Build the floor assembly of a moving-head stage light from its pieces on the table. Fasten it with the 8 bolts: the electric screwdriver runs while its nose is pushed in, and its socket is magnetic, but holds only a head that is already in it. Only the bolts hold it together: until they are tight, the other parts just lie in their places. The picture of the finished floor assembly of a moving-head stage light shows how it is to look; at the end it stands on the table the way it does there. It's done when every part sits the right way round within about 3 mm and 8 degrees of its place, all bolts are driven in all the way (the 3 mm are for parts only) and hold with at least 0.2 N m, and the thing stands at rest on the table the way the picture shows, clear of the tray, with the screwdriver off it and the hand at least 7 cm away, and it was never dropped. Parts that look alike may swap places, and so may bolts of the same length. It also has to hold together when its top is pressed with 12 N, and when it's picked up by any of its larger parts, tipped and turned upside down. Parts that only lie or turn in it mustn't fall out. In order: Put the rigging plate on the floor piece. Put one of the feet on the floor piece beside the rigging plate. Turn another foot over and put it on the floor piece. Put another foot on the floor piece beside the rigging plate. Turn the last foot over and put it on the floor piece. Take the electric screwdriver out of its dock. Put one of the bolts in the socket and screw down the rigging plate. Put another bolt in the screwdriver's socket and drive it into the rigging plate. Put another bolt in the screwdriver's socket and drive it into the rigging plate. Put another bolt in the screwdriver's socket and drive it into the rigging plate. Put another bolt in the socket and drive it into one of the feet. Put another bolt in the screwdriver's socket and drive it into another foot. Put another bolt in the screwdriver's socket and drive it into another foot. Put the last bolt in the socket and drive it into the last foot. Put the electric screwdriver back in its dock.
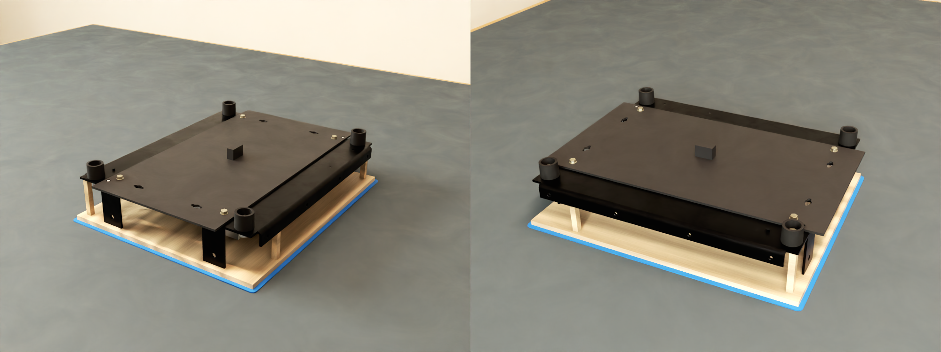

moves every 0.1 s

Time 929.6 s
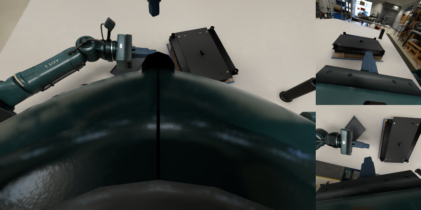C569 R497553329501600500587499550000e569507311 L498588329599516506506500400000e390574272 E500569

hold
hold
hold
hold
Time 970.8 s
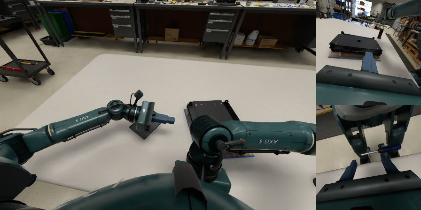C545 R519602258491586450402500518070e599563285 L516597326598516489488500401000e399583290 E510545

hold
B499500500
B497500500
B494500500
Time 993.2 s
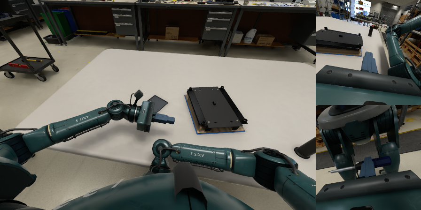C545 R491624254484546413402501519000e571586279 L513593325598516487487500401000e396579291 E510545

R501501506
R501500505
R501499504
R501500505
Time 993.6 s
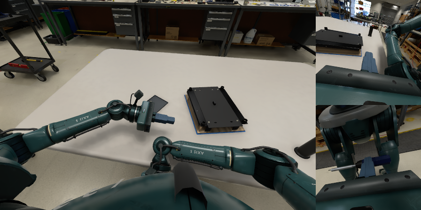C545 R492624256484546413402501519000e571585280 L513593325598516487487500401000e396579291 E510545

R501500506
R501498505
R500496503
R500495501
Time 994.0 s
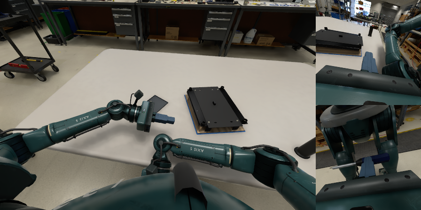C545 R492624258484546413402501519000e571584280 L513593325598516487487500401000e396579291 E510545

R500494499
R500494498
R500495498
R500498499
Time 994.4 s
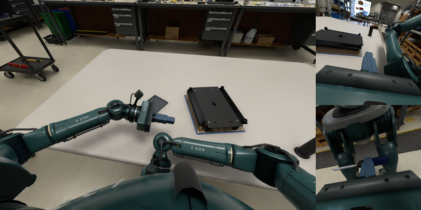C545 R492621257484546413402501519000e572584281 L513593325598516487487500401000e396579291 E510545

hold
hold
hold
hold
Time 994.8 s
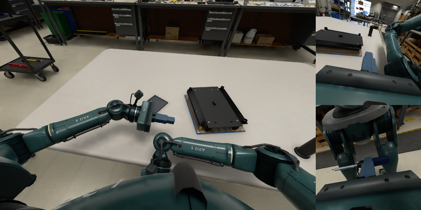C545 R492621257484546413402501519000e572584281 L513593325598516487487500401000e396579291 E510545

hold
hold
hold
hold
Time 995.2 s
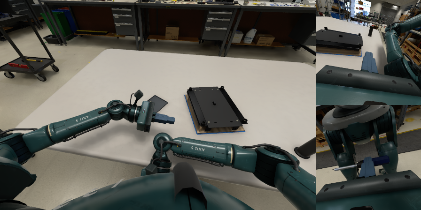C545 R492621257484546413402501519000e572584281 L513593325598516487487500401000e396579291 E510545

hold
hold
hold
hold
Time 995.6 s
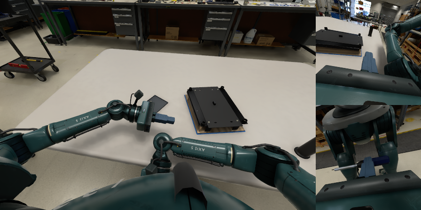C545 R492621257484546413402501519000e572584281 L513593325598516487487500401000e396579291 E510545

hold
hold
hold
hold
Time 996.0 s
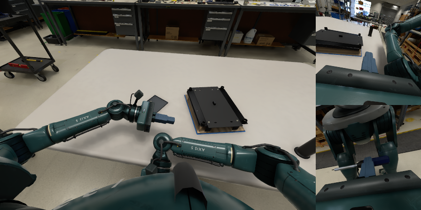C545 R492621257484546413402501519000e572584281 L513593325598516487487500401000e396579291 E510545

hold
hold
hold
hold
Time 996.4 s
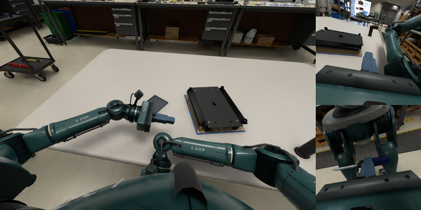C545 R492621257484546413402501519000e572584281 L513593325598516487487500401000e396579291 E510545

hold
hold
hold
hold
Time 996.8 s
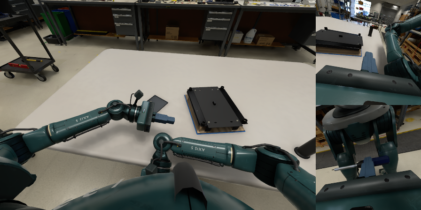C545 R492621257484546413402501519000e572584281 L513593325598516487487500401000e396579291 E510545

hold
hold
hold
hold
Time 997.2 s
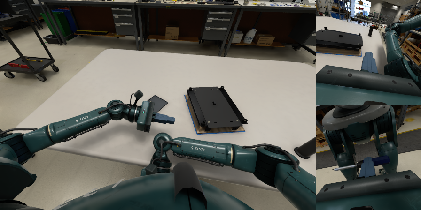C545 R492621257484546413402501519000e572584281 L513593325598516487487500401000e396579291 E510545

hold
hold
hold
hold
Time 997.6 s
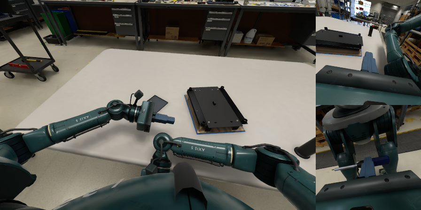C545 R492621257484546413402501519000e572584281 L513593325598516487487500401000e396579291 E510545

hold
hold
hold
hold
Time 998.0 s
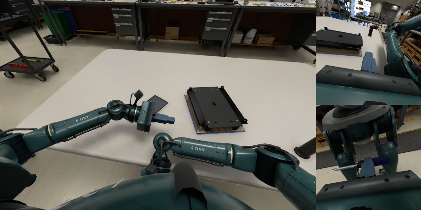C545 R492621257484546413402501519000e572584281 L513593325598516487487500401000e396579291 E510545

hold
hold
hold
hold
